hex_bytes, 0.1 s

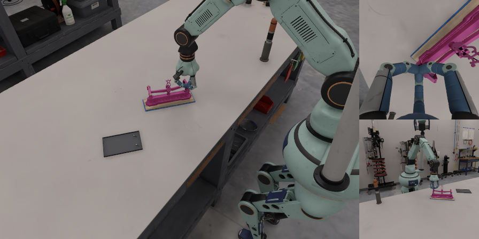R 32 754 906, 3 100 0, -51 2 86, 0, tips 0 -7 132, 5 3 131, -5 2 131. Base. Camera 836, 0 73 69, 100 1 0

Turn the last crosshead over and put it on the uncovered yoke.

800800800800800800FFF800800800800800800800800800800800800
